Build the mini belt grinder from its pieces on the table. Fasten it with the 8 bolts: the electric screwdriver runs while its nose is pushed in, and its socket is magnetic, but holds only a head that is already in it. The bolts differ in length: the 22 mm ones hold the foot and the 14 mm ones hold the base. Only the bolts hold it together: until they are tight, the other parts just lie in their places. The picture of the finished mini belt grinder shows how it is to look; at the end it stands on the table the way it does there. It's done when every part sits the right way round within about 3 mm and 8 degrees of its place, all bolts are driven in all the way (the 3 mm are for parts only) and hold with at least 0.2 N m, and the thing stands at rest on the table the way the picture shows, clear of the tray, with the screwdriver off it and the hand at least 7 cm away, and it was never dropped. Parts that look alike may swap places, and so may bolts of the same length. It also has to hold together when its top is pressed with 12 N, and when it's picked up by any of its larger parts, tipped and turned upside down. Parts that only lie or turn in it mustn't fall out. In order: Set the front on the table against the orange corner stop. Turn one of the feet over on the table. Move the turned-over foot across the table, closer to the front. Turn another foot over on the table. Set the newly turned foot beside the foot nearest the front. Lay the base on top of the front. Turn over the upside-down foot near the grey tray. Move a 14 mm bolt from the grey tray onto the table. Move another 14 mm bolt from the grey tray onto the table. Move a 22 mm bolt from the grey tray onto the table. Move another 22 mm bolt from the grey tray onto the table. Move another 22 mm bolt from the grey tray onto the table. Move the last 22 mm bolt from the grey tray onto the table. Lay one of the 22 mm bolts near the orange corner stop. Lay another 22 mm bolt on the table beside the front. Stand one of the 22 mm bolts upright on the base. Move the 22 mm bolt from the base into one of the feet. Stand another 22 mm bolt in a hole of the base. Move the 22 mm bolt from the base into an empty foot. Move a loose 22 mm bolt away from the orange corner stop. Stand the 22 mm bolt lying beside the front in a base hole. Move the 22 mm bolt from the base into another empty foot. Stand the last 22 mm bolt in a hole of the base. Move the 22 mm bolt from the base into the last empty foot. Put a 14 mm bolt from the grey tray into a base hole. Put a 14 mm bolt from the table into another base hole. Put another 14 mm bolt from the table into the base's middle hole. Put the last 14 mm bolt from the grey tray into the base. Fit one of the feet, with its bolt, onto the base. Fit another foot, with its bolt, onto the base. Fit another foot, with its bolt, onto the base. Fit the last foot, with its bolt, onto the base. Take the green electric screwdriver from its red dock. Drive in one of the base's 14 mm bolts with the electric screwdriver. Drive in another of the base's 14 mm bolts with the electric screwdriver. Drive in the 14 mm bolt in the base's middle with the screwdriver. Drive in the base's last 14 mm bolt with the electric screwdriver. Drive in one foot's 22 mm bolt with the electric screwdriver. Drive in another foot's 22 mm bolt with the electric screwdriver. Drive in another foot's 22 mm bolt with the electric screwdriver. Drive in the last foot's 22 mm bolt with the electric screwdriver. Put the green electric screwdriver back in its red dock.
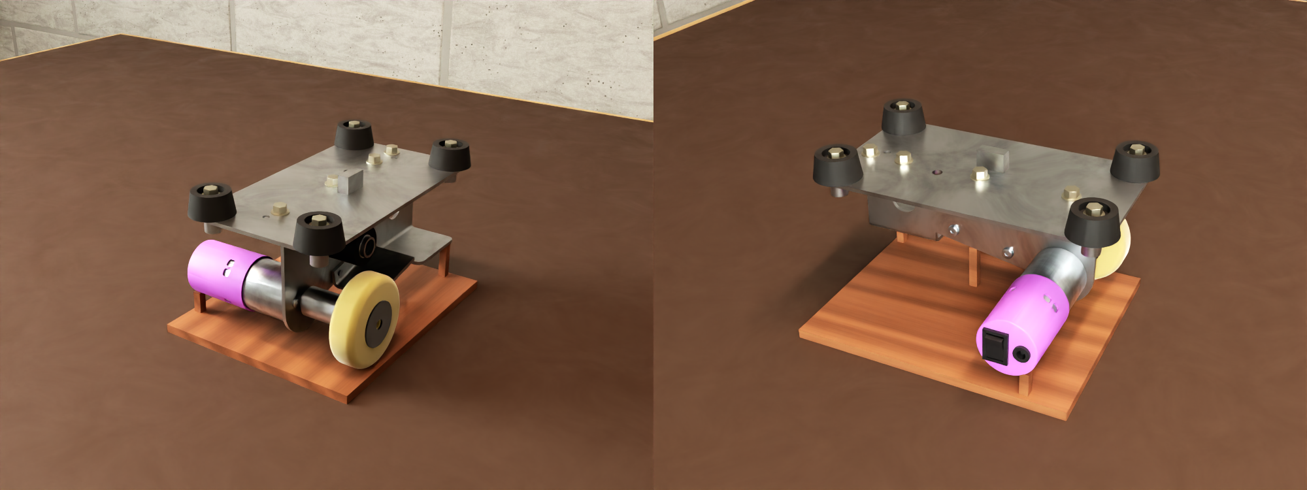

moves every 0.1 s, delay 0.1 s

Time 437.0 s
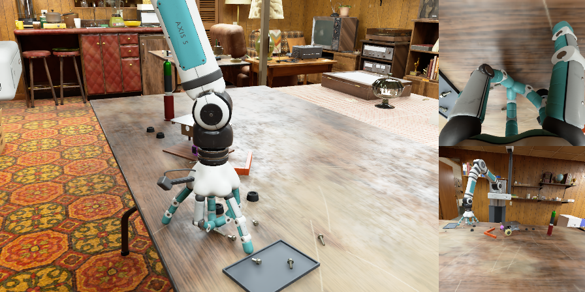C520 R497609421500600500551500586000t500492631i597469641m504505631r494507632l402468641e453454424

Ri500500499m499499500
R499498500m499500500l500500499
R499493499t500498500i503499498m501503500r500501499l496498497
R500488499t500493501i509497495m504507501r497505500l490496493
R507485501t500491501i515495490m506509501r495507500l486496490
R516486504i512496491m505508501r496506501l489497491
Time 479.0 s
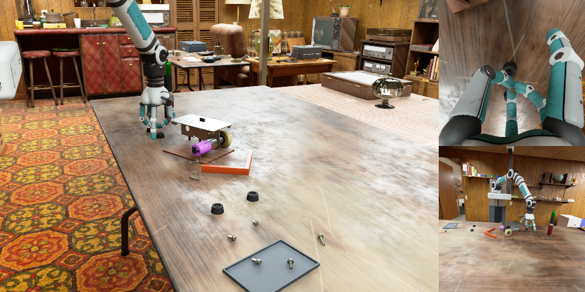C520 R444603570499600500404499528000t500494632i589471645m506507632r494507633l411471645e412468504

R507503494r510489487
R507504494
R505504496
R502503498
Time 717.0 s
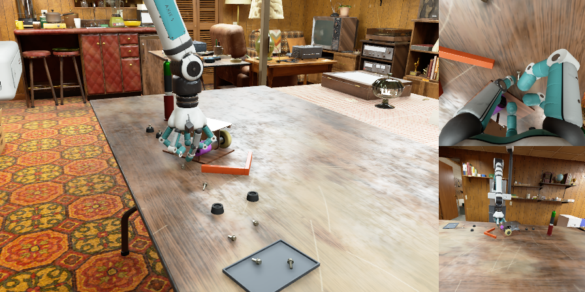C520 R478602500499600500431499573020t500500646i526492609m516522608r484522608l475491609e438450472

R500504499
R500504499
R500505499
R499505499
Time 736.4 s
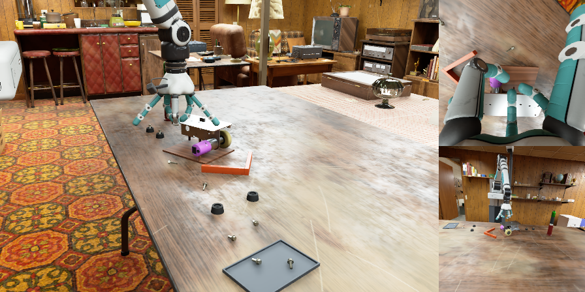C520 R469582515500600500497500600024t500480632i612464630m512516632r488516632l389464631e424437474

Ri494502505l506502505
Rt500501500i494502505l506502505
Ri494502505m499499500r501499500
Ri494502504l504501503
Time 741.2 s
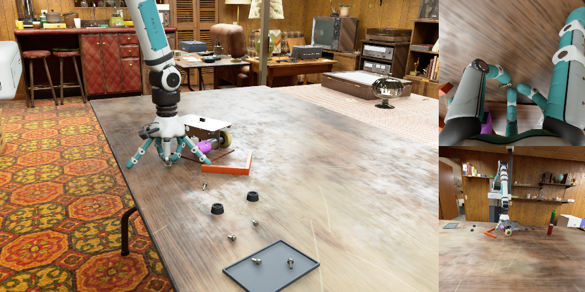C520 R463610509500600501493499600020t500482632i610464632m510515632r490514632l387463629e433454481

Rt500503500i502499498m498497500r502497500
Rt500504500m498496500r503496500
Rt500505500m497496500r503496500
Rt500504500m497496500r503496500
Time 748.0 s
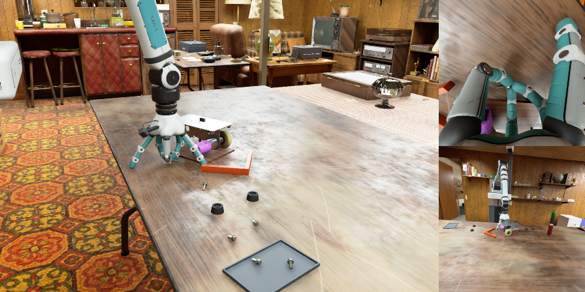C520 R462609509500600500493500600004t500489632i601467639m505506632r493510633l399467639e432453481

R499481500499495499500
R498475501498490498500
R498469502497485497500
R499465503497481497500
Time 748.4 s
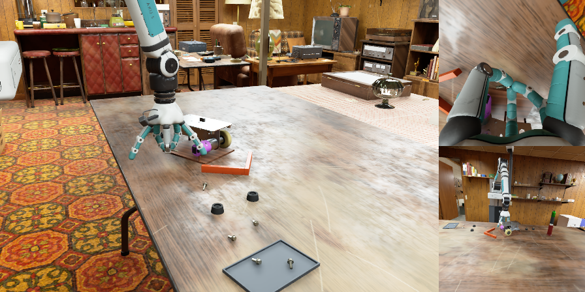C520 R462600509502600499482502598004t500489632i600468639m505506632r493509633l400467639e429446479

R499464503497480497500
R500463504496480496500
R500463505495480495500
R498463505495479495500
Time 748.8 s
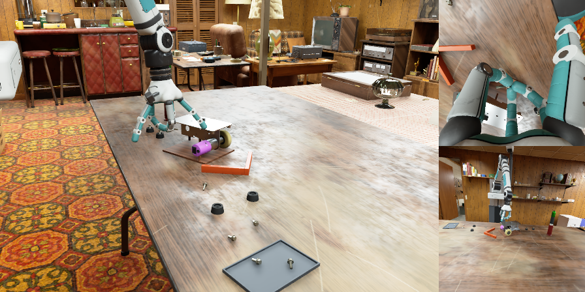C520 R462584511509599495454509588004t500489632i600468639m505506632r493509633l400467639e421436476

R496463504495480495500
R497462504495480495500
R500462503495480494500
R501463502494481493500
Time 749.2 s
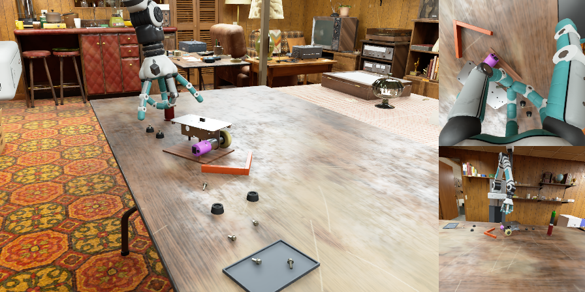C520 R461568513519598492431519570004t500489632i600468639m505506632r493509633l400467639e411427472

R501463502494481493500
R500463502494481493500
R499462502493482493500
R497462503493482492500
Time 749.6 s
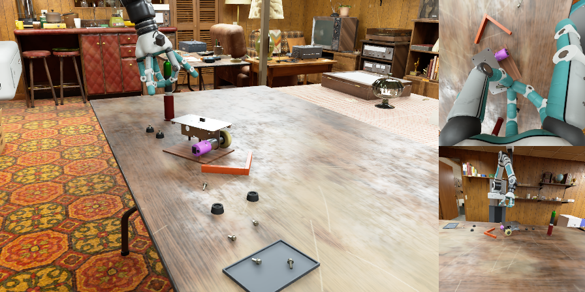C520 R462552515532594491417532545004t500489632i600468639m505506632r493509633l400467639e402419465

R496463502493482491500
R496464502493483491500
R497463503493483491500
R499463504493484490500
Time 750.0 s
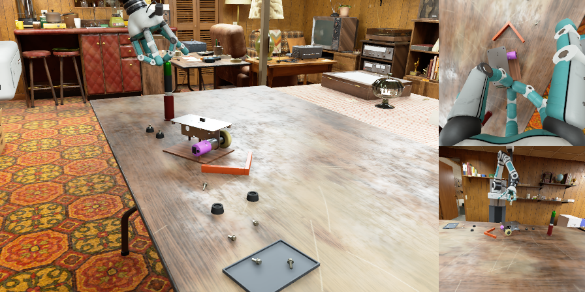C520 R461537516546589492413547518004t500489632i600468639m505506632r493509633l400467639e393413458

R499463503493484490500
R499464502492485490500
R497465503492485489500
R496467507491484489500
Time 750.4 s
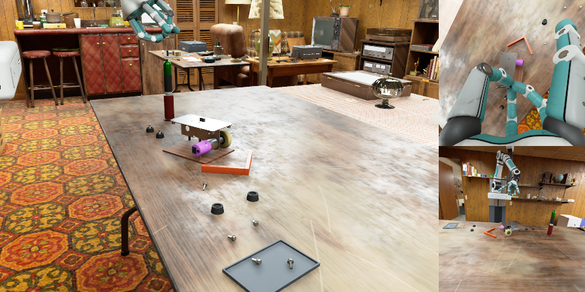C520 R461523518558581495419558495004t500489632i600468639m505506632r493509633l400467639e386410450

R496470511490484489500
R497474516488484488500
R497479518487484488500
R497490516486485489500
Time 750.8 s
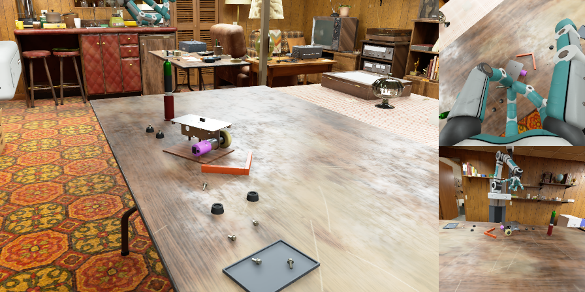C520 R460508524574568499437569464004t500489632i600468639m505506632r493509633l400467639e382408446

R497502513484486491500
R497514512483487492500
R498521513482487492500
R497526511481488493500
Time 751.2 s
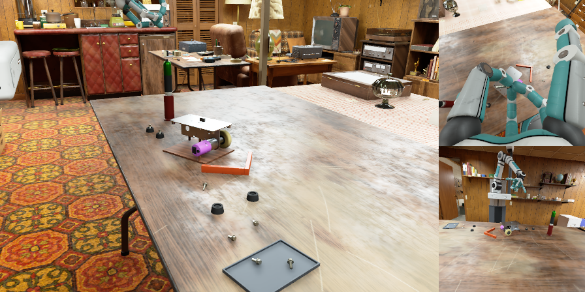C520 R459510531582557501456564437004t500489632i600468639m505506632r493509633l400467639e383410453

R497528509480488493500
R498530507480488493500
R498533506481488493500
R498534505481489493500
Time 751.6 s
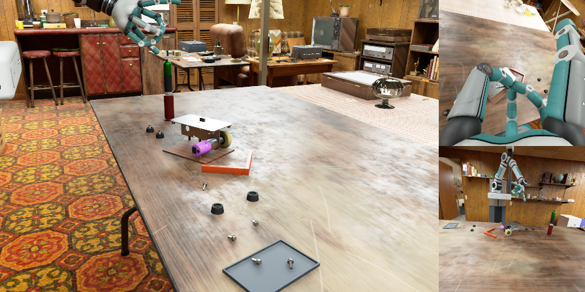C520 R458523535588548500476545414004t500489632i600468639m505506632r493509633l400467639e385416467

R498534504480489493500
R498535505480488493500
R498536505481488493500
R498537504482488493500
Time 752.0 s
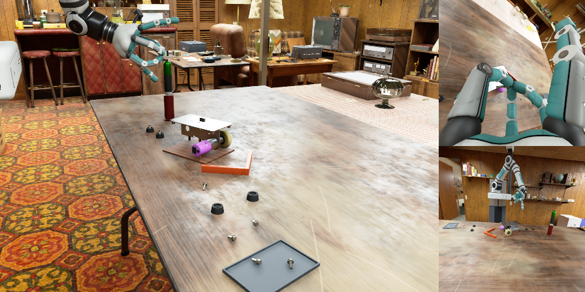C520 R458538538592538503495518402004t500489632i600468639m505506632r493509633l400467639e387425482

R498537504482488494500
R498536504482488494500
R497534504483488493500
R498534505484487493500
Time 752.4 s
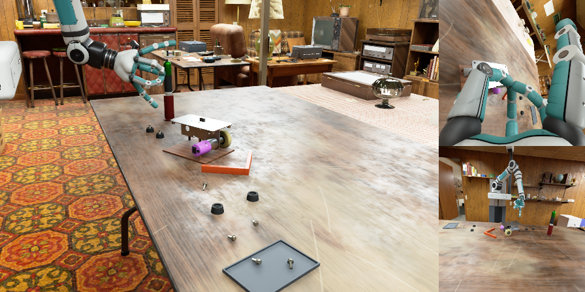C520 R457554541595530509513491401004t500489632i600468639m505506632r493509633l400467639e389438495

R500534505485488494500
R505532504488490495500
R511529504491492496500
R518522504494495498500
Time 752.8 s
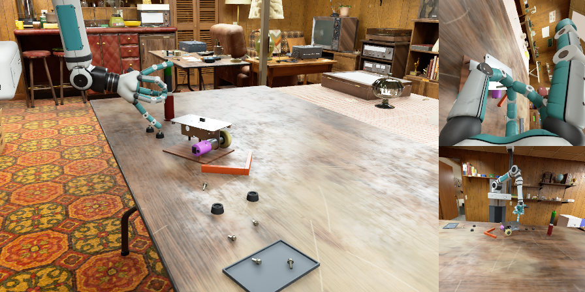C520 R458568544595525519526469409004t500489632i600468639m505506632r493509633l400467639e392453505

R522515504498498499500
R520510504
R516508503
R512505502
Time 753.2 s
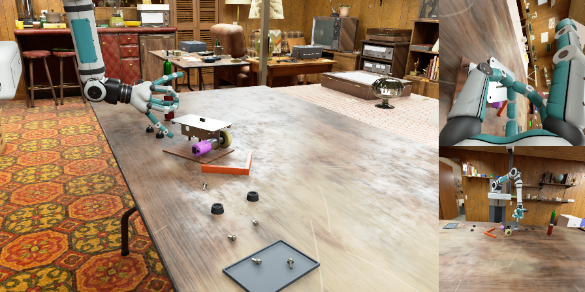C520 R467575546595524521528466410004t500489632i600468639m505506632r493509633l400467639e399461507

R508503501
R505500500
hold
hold
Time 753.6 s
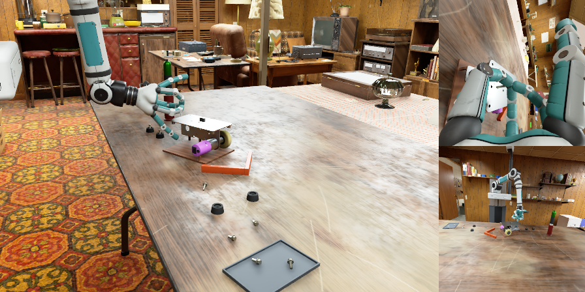C520 R470577547595524521528466410004t500489632i600468639m505506632r493509633l400467639e402464507

hold
hold
hold
R499499498
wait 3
R500500499
R499501500
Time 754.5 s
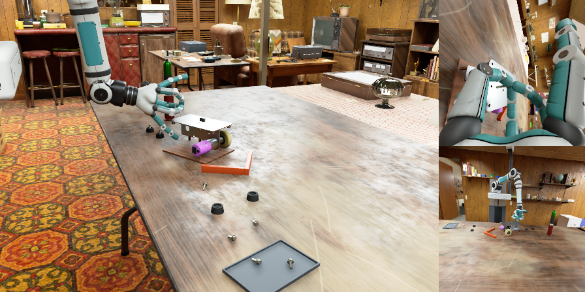C520 R470577547595524521528466410004t500489632i600468639m505506632r493509633l400467639e402463507

R499503500
R499503499
R500503498
R500503499
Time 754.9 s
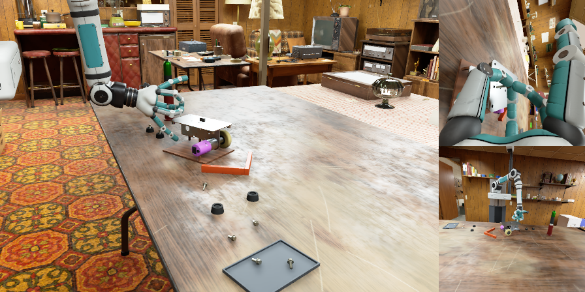C520 R470578547595524521528466410004t500489632i600468639m505506632r493509633l400467639e402465507

R500502499
R499501499
hold
hold
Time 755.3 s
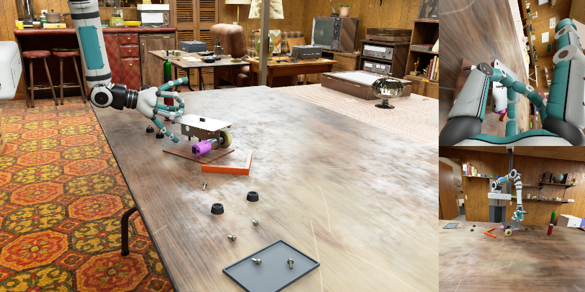C520 R470579547595524521528466410004t500489632i600468639m505506632r493509633l400467639e402466508

hold
R500499499
hold
R500500498
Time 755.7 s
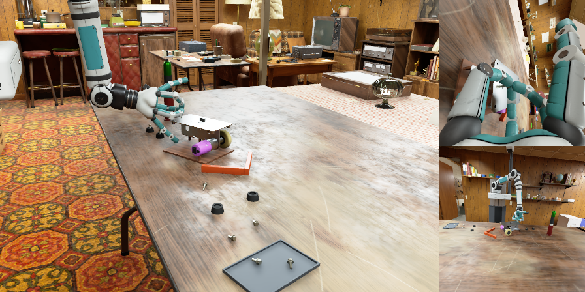C520 R470579547595524521528466410004t500489632i600468639m505506632r493509633l400467639e402466508

hold
R499500499
Rt500501500
hold
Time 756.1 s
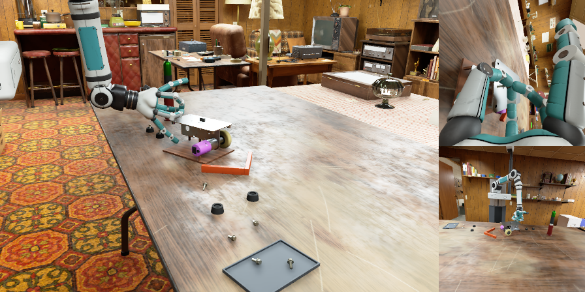C520 R470580547595524521528466410004t500489632i600468639m505506632r493509633l400467639e402466508

hold
R500500499
hold
hold
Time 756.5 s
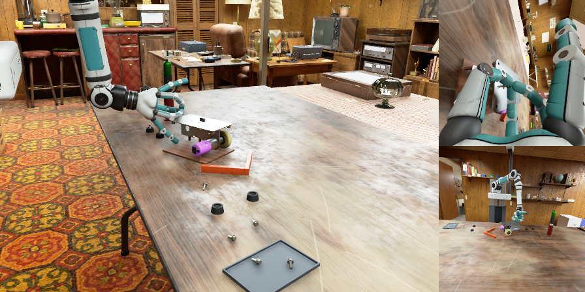C520 R470580547595524521528466410004t500489632i600468639m505506632r493509633l400467639e402467508

R499499498
hold
hold
R500499499
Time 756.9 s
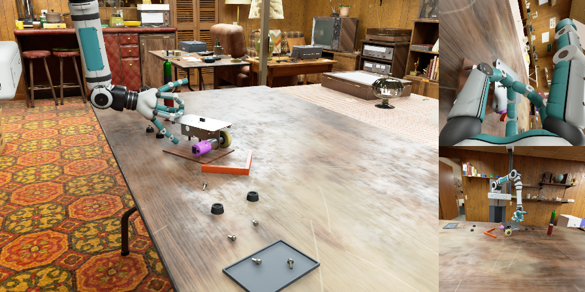C520 R470580547595524521528466410004t500489632i600468639m505506632r493509633l400467639e402467508

hold
hold
hold
hold
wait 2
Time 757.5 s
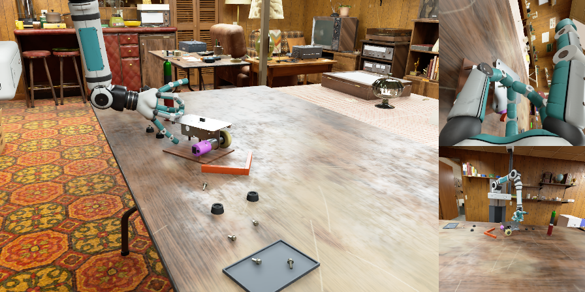C520 R470580547595524521528466410004t500489632i600468639m505506632r493509633l400467639e402467508

Rr502498499
Rt500501500m499500500r501499500
Rt500499500m500501500r500501500
Rm501501500
Rt500498500r499501499
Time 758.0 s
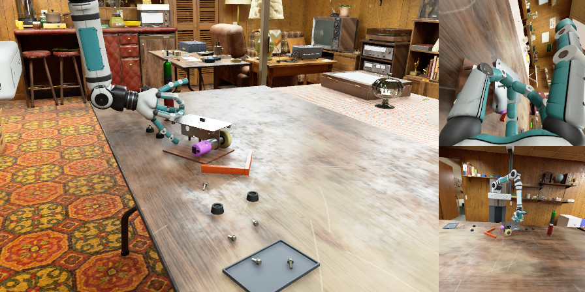C520 R470580547595524521528466410005t500489633i600468639m505506632r493510633l400467639e402467508

Rm501501500
Rt500498500i502499498m502503500r499501500l498499498
Ri507498495m502504501l493498495
Ri509497493l490497493
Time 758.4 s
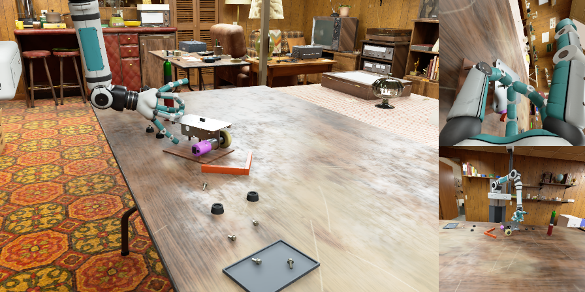C520 R470580547595524521528466410008t500487633i600468639m507507632r492511633l400467639e402467508

R500496499t500496500i509497493m503506501r498503500l491497493
R500494498t500495500i507498495r498504500l496498496
Rt500496500l496498496
R499497499i502499498r499502500l496499496
